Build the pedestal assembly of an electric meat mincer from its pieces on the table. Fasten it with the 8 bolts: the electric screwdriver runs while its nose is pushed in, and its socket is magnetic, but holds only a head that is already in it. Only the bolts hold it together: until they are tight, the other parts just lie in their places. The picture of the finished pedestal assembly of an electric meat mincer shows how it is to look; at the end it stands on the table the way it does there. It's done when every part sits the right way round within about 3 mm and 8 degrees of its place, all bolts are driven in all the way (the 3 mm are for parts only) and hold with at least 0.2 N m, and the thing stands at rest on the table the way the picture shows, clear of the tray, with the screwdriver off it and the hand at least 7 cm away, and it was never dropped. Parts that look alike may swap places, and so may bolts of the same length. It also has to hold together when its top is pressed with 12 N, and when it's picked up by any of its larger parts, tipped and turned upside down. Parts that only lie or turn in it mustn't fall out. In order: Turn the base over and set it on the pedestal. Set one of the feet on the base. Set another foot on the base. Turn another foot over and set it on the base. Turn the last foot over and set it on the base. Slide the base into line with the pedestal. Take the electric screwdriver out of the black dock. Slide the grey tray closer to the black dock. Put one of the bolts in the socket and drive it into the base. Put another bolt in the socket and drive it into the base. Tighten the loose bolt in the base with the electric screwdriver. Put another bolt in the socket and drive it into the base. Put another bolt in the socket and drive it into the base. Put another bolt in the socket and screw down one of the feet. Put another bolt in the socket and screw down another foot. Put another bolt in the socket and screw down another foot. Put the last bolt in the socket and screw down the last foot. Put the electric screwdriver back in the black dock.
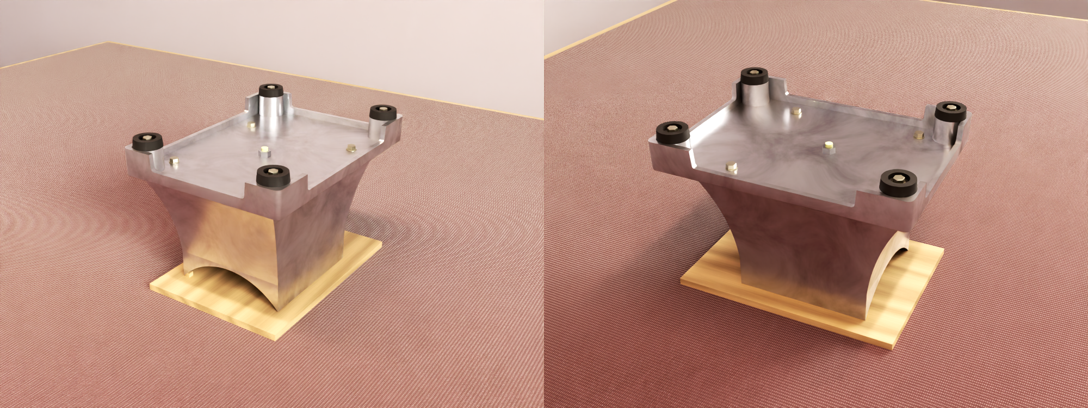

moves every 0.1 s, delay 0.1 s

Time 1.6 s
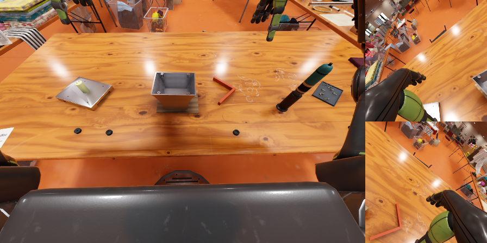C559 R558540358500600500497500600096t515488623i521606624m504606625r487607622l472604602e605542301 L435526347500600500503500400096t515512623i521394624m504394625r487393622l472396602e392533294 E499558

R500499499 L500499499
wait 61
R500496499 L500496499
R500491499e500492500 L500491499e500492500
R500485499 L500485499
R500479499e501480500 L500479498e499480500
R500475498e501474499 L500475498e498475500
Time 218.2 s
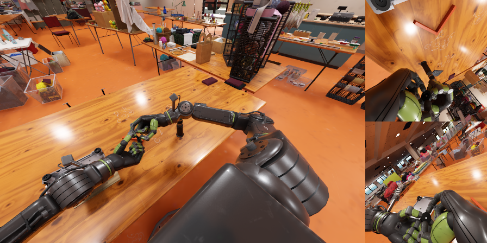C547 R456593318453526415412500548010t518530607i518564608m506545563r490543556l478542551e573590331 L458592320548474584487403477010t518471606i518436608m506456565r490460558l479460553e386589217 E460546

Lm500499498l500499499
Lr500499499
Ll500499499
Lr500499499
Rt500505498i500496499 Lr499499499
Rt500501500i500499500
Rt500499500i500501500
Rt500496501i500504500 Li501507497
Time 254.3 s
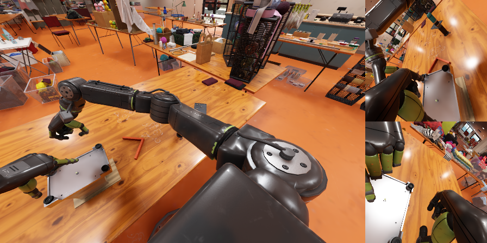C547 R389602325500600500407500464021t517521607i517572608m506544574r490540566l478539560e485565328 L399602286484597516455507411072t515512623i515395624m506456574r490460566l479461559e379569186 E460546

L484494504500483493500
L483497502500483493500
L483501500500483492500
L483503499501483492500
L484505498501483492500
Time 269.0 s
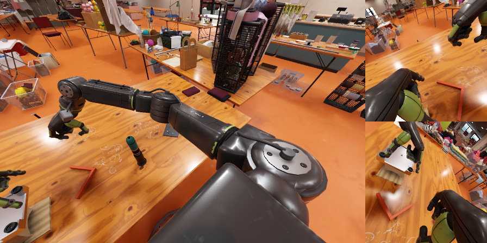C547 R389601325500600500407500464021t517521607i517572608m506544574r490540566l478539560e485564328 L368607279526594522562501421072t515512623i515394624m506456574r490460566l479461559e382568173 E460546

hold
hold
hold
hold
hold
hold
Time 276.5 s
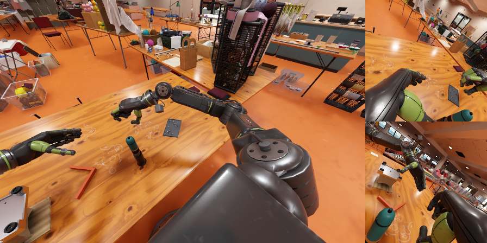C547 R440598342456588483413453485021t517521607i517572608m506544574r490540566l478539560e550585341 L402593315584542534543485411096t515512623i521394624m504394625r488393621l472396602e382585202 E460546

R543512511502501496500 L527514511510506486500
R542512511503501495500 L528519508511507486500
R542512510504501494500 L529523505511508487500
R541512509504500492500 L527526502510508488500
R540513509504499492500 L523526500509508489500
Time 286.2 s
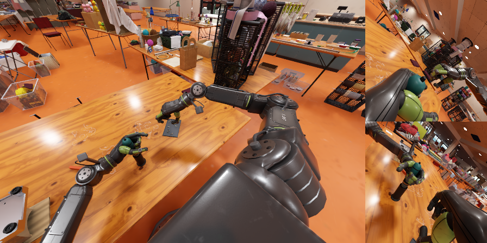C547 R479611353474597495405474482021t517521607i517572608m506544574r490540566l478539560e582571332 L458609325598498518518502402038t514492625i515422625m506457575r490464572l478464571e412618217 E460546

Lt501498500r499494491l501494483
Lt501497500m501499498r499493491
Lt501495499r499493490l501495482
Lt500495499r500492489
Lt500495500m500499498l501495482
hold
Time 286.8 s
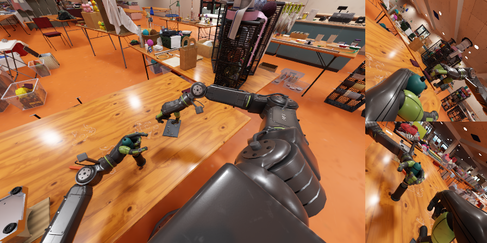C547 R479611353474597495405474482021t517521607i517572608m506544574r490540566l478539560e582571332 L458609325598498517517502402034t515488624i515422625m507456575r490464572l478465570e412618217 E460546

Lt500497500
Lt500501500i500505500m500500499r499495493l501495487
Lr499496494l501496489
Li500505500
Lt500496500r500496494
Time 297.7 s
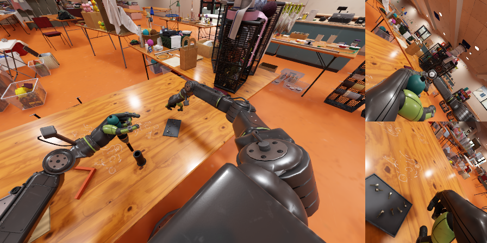C547 R486636406502599514401500514021t517521607i517572608m506544574r490540566l478539560e557583341 L458577325598499519519500402020t515477624i515429626m506456574r491464571l478467568e396602221 E460546

R500527495e496508497 Lr499492491
R501528495
R502524497 Lt501500500
R501518498
R500514498
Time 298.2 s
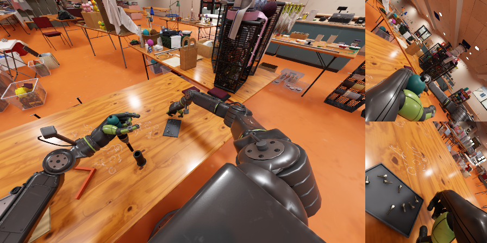C547 R486651404502599513401500515021t517521607i517572608m506544574r490540566l478539560e555587339 L458578325598499519519500402020t515478625i515429626m506456574r491464571l478467568e396602221 E460546

R500508497 Ll502494483
R499502495 Lt500499500
R499499494
R498498493 Lt499499500
R498498492 Ll501494483
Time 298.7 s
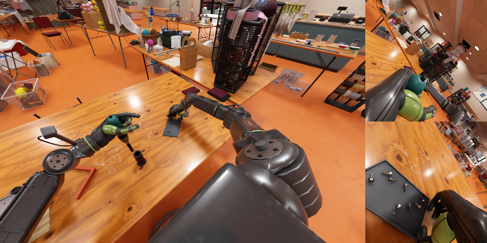C547 R486655403502599514401500515021t516521607i517572608m506544574r490540566l478539560e554589338 L458578325598499519519500402020t516478625i515429626m506456574r491464571l478467569e396602221 E460546

R497498490500499500500 Ll500493482
R496499486500497500500 Ll501494483
R494499483500496500500t503500500 Ll500492483
R493500481499495500500t504499500 Lt500499499l501492483
R493500480499495500500t505499500i500499499 Ll500493483
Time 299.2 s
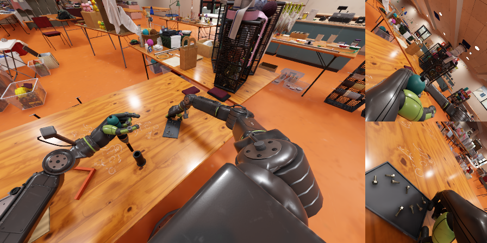C547 R484654399501599515401500512021t514522606i516573608m506544574r490540566l478539560e557589337 L458578324598499519519500402020t515478624i515429626m506456574r491464571l478467569e396602220 E460546

R494500480500495500500 Ll501493482
R495500481500495500500t505499501i500499499 Lm501499499l500493482
R495500480499495500500
R495500478499496500500t505500501 Lt500500501m500499499
R495500477500495500500
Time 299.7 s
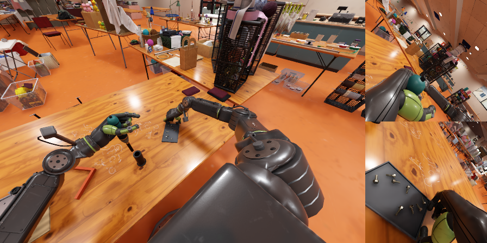C547 R482654391501599514400500503022t516521606i517572608m506544574r490540566l478539560e559589336 L458578324598499519519500402020t515477624i515429626m507456575r491464571l478467569e396602221 E460546

R495501477500495500500
R496501478499495500500 Lm500500498
R496500477499495500500
R497500477500495500500
R498500477500495500500
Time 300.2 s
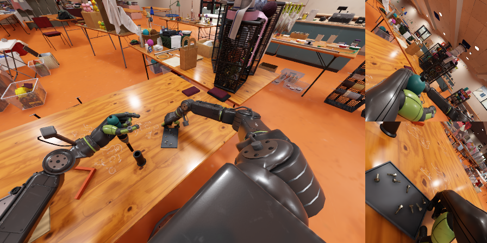C547 R480654381500599514400500494022t517521606i517572608m506544574r490540566l478539560e563589335 L458578324598499519519500402021t515478625i515429626m506456574r491464571l478467569e396602221 E460546

R499500477499495500500 Ll501492482
R498500477499495500500 Lt500498500
R498500478499495500500
R498500478499495501500t502500500 Lm499500498
R499500479500495500500
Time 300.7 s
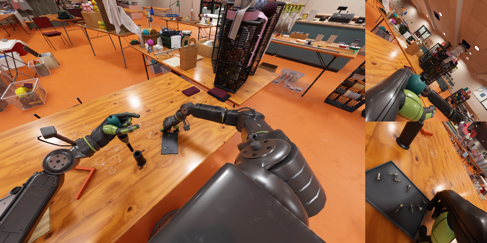C547 R479654373498599514401500487022t518521606i517572608m506544574r490540566l478539560e566589334 L458578325598499519519500402020t515478625i515429626m506456574r491464571l478467569e396602221 E460546

R500500479500496500500t501500500 Ll500493482
R500500481499496500500 Ll501493482
R501500483499496500500 Ll500493482
R500500484500496500500e503497500 Lm500500498l501492482
R500500485500497500500t500500501 Ll500493482
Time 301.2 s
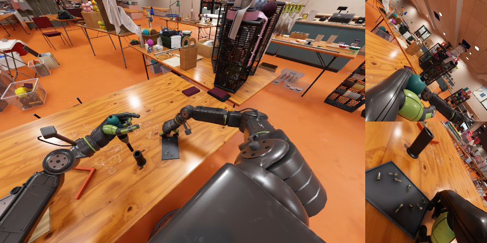C547 R479654364497599514402500479022t518521606i517573608m506544574r490540566l478539560e569589333 L458578325598499519519500402020t515478625i515429626m506456574r491464571l478467569e396602221 E460546

R500500486500497500500 Ll501492482
R501500485500496500500 Lm501500498l500493482
R501500486 Lt500499499l501493482
R501500488499498500500t500499500 Ll500493482
R500500491499498500500
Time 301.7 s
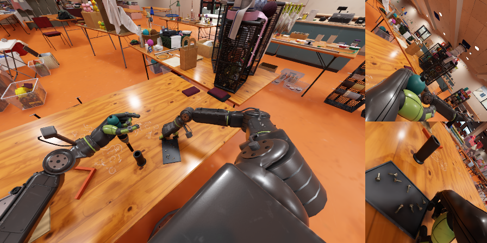C547 R479654359496599514403500475021t517522607i516573608m506544574r490540566l478539560e571588333 L458578325598499519519500402019t515477624i515429626m507456574r491464571l478467569e396602221 E460546

hold
hold
Lt500500501
Lm499499499
hold
hold
Rt499500500
Lm500500498
Ri501499499
hold
Ll501492482
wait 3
Lt501499499m501500498
hold
hold
Ll500493482
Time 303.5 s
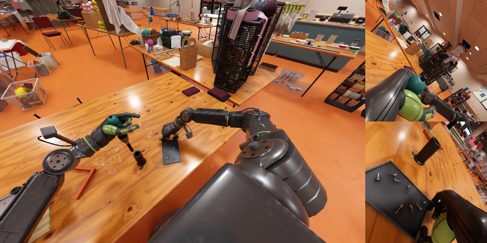C547 R479654358496599514403499474022t516521606i517572607m506544574r490540566l478539560e571588333 L458578325598499519519500402020t516477624i515429626m507456574r491464571l478467569e396602221 E460546

hold
Ll501493482
Lt499500501m499500499l500493482
hold
hold
hold
hold
Lt500498500
hold
Lm500499498l501492482
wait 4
Lt500499499m501500498l500493482
Ri500499500
hold
Lr500492490
hold
Lm500500498
hold
Lt500500501m499500498
hold
hold
Lm500500499r499492491
hold
R501500497 L500496498
R501499501 L500492498
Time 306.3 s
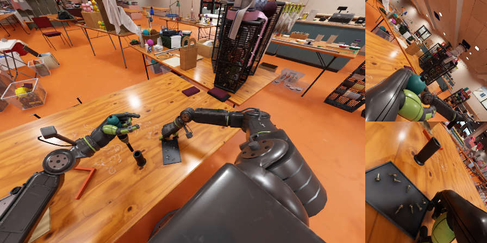C547 R479654359496599514403499474022t516521606i517572608m506544574r490540566l478539560e571588333 L458578325598499519519500402020t515478625i515429626m506456575r491464571l478467568e396602221 E460546

R500496504 L500490498
R498489504 L501491499
R498480502i500501500 L501493499t500498500i500506500m500500499r499494493l502494488
R499470501 L500495499r499496494l501494490
R500463501 Lt500499500i500506500m500500499r500496495l501494491
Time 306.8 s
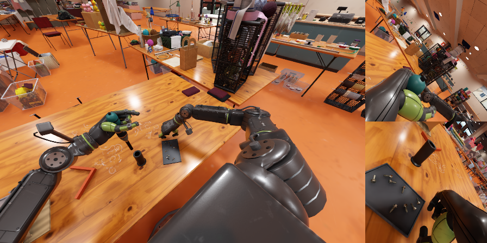C547 R479648360496599513404499474022t516521606i517572608m506544574r490540566l478539560e570587334 L458574325598499519519500402019t515478625i515432626m506456575r490464571l478466569e395600222 E460546

R500458500t501500500 Li500506500
R499460499 Li500506500m500500499
R500465500 Li500506500
R501473500 Li500506500
R501481499 Li501506500
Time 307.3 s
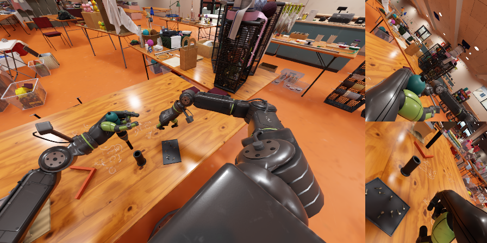C547 R479629361496599513404500473022t517521606i517573608m506544574r490540566l478539560e572579336 L458574325598499519519500402014t515478625i516441626m506456575r491463572l478465570e395600222 E460546

R501488498 Li501507500
Lt501495499i501505499
Lt501485497i502511495m500500497r500497493
Lt502475493i504520490
Lt503470489i505524485
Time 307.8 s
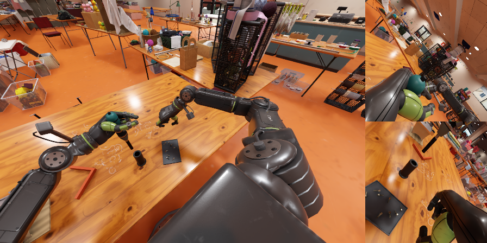C547 R479625361496599513404500474022t517521606i517573608m506544574r490540566l478539560e573578337 L458574325598499519519500402000t515469623i518454623m506456575r491463572l478465570e395600222 E460546

Li504518488m500501497
Lt503475490i504519489
R500498498 Lt504475490
Lt504474490i504520489m500501497
Lt505473489i505521488 B500501500
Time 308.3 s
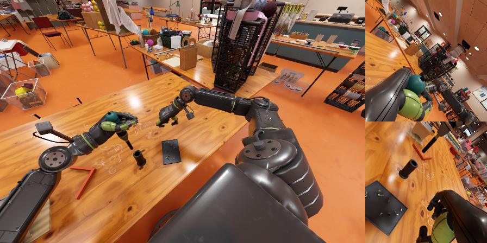C547 R479625361496599513404500473022t517521606i517573608m506544574r490540566l478539560e573578337 L458574325598499519519500402000t513466622i518458622m506456574r491464572l478465570e395600222 E460546

Lt505472489i504522487 B500503500
Li505522486 B500504500
Lt506469487i505524484 B500505500
B500506500
Lt507469487i505523485 B500507500
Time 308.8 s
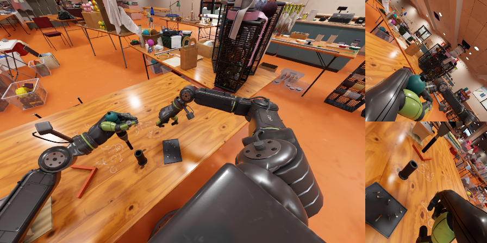C547 R479625361496599513404500474022t517521606i517573608m506544574r490540566l478539560e573578337 L458574325598499519519500402000t511465623i519460622m506456574r491464572l478465570e395600222 E460546

Lt508469487i505522485 B500508500
B500509500
B500510500
B499510500
Lt508468486 B499510500
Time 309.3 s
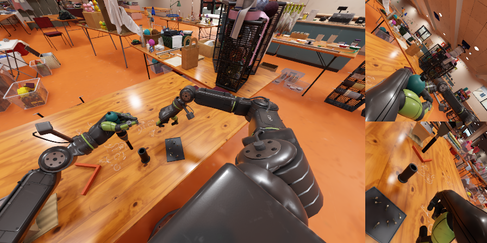C547 R479625361496599513404500474022t517521606i517573608m506544574r490540566l478539560e573578336 L458574325598499519519500402000t511465623i519461621m506456574r491464572l478465570e395600222 E460546

Li505521486 B500510500
B500511500
Lt509468486 B500511500
B500510500
B500509500
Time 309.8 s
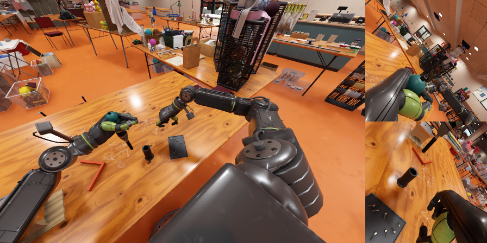C547 R479625361496599513404500474022t517521606i517573608m506544574r490540566l478539560e573578336 L458574325598499519519500402000t511465623i519460621m506456574r491464572l478465570e395600222 E460546

B500509500
B500509500
B500508500
Li505521486 B500506500
B500505500
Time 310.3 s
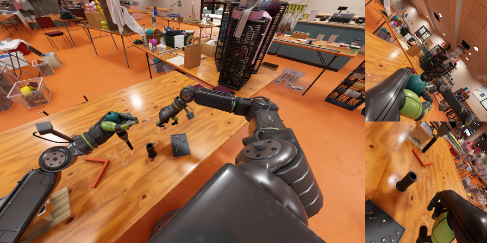C547 R479625361496599513404500474022t517521606i517573608m506544574r490540566l478539560e573578337 L458574325598499519519500402000t511465623i519460621m506456574r491464572l478465570e395600222 E460546

B500504500
R500499499 B500503500
hold
Lt510468486i505520487 B500503500
B500510500
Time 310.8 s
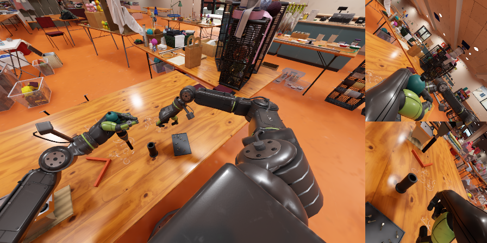C547 R479625361496599513404500474022t517521606i517573608m506544574r490540566l478539560e573578337 L458574325598499519519500402000t511465623i519460621m506456574r491464572l478465570e395599222 E460546

B500523500
B499538500
B499550500
R497497495501500499500 B499556500
B500559500
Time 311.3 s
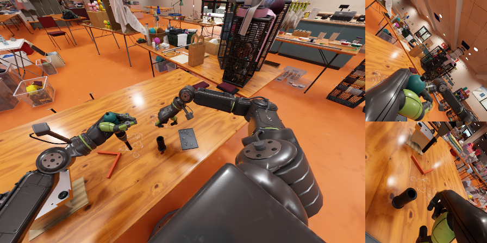C547 R478625360496599513404500473022t517521606i517573608m506544574r490540566l478539560e574578338 L457574324598499519519500402000t512465623i519460621m506456574r491464572l478465570e396600223 E460546

B500558500
R503500502 B499553500
B499545500
B500533500
B500519500
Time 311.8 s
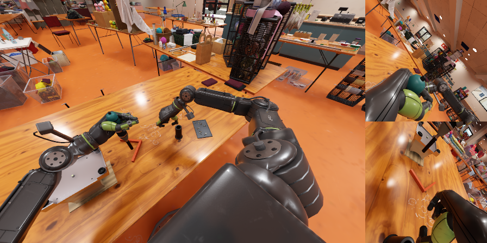C547 R479625361497599514404500474022t517521606i517573608m506544574r490540566l478539560e575578339 L458574325598499519519500402000t512465623i519460621m506456574r491464572l478465570e397600225 E460546

Lt510467485i504520487 B500496500
hold
hold
L502499499500500500500
L492498492
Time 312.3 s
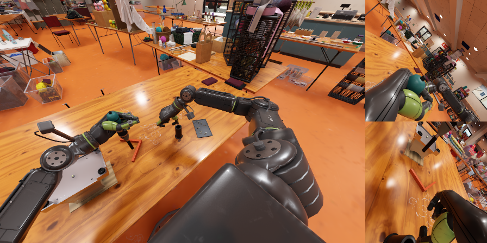C547 R478625361496599513404499474022t517521606i517573608m506544574r490540566l478539560e571577335 L458574325598500519519500402000t512465623i519460622m506456574r491464572l478465570e393599221 E460546

hold
hold
hold
hold
hold
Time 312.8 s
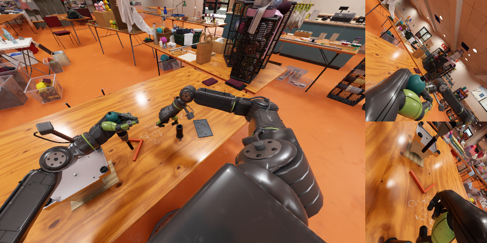C547 R479625361496599513404500474022t517521606i517573608m506544574r490540566l478539560e573578337 L458574325598499519519500402000t512465623i519460622m506456574r491464572l478465570e395600222 E460546

L499499498500500500500
L499499497
hold
Li504520487
L500498499
Lt511467485
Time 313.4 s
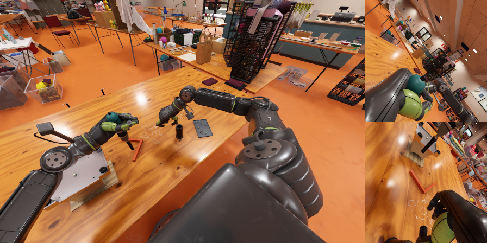C547 R479625361496599514404500473022t517521606i517573608m506544574r490540566l478539560e573578337 L458574325598498519519500402000t512465623i519460622m506456574r491464572l478465570e395600222 E460546

hold
hold
B500496500
R500499499 B500488500
B500481500
B500477500
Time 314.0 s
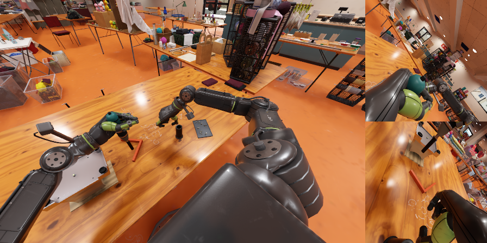C547 R479625361497599514404500473022t517521606i517573608m506544574r490540566l478539560e574578338 L458574325598498519519500402000t512465623i519460622m506456574r491464572l478465570e397600224 E460546

R502500500 L502499501 B501475500
R499498498 L499499498 B501473500
R497498496 L497498496 B500472500
R497497496 L497498496 B500471500
L499497496501500500500 B500502500
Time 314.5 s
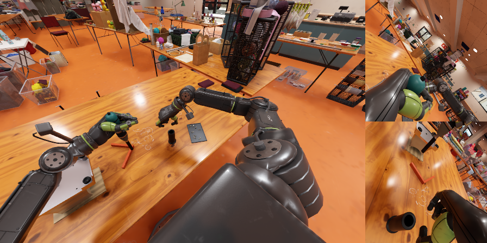C547 R478625361496599513404500474022t517521606i517573608m506544574r490540566l478539560e574578338 L457574325598498519519500402000t512465623i519459622m506456574r491464572l478465570e396600223 E460546

Li504520488
hold
Li505521487
hold
hold
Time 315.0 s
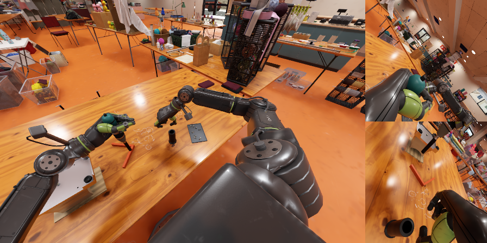C546 R478624361497599514404501473022t517521606i517573608m506544574r490540566l478539560e575578339 L457574324598496519519501402000t512465623i519459622m506456574r491464572l478465570e398601223 E460547

Li504519488
hold
hold
hold
hold
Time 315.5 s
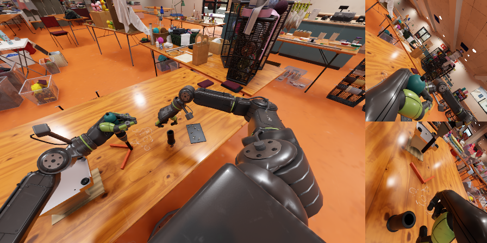C547 R478625360496599513404500474022t517521606i517573608m506544574r490540566l478539560e572578336 L457574324598497519519500402000t512465623i519459622m506456574r491464572l478465570e395601221 E460546

L502499500
hold
Lt511467485
hold
hold
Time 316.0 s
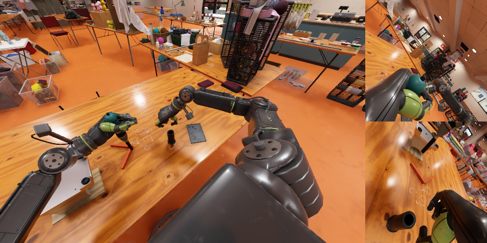C547 R478625360496599513404500474022t517521606i517573608m506544574r490540566l478539560e572578337 L457574324598497519519500402000t512465623i519459622m506456574r491464572l478465570e395601221 E460546

hold
hold
hold
hold
hold
hold
hold
hold
Lt512468485
hold
hold
hold
hold
hold
hold
hold
hold
hold
hold
hold
hold
hold
hold
hold
hold
Lt512467484
hold
hold
hold
hold
hold
hold
hold
hold
hold
hold
hold
hold
hold
hold
hold
hold
hold
hold
hold
hold
hold
hold
Li504519488
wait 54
Li504519489
hold
Li504520488
hold
hold
hold
hold
hold
hold
hold
hold
E509501
E533505
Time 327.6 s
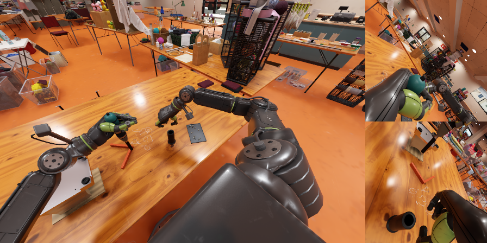C547 R478625360496599513404500474022t517521606i517573608m506544574r490540566l478539560e572578337 L457574324598497519519500402000t512464623i518458622m506456574r491464572l478465570e396601221 E460546

E565510
E592515
E604517
L499498498500500501500 E594515
E566511
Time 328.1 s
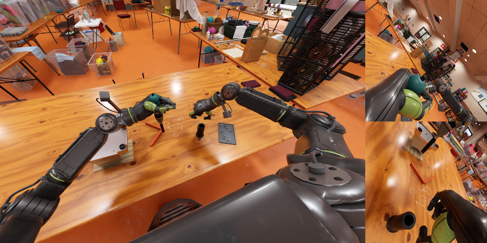C550 R529623359502599514401500513022t517521606i517573608m506544574r490540566l478539560e607577301 L496573334598497479479500402000t512464623i518458622m506456574r491464572l478465570e400600263 E482550

hold
L500499499
hold
hold
hold
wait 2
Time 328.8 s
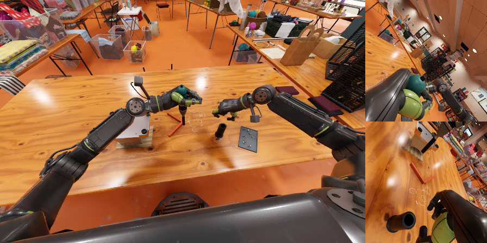C552 R551623353504599513404500530022t517521606i517573608m506544574r490540566l478539560e618576282 L514572334593498463463500407000t512464623i518458622m506456574r491464572l478465570e406599280 E492552

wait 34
Lt513467484
hold
hold
hold
hold
L499499497502501501500
L500502492506502501500
L500505486510504502500
L499507482513506503500
L499509479516508503500
L501509479517508503500
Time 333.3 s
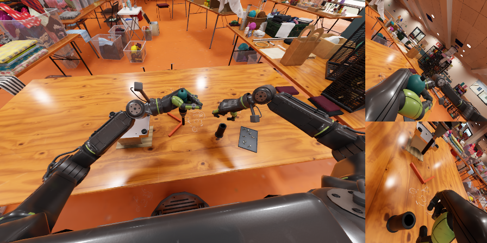C552 R551623353504599513404500530022t517521606i517573608m506544574r490540566l478539560e618576282 L514575330591503459459509409000t513464623i518458622m506456574r491464572l478465570e408602278 E492552

R498498499500500501500 L502509479517508503500
R494497498498499504500 L502510479517508503500
R489495497495498508500 L501510479516508503500
R485493496493498511500 L501510479516508503500
R482492496491498514500 L501510479517508503500t508478492i502513493r500500497l501498495
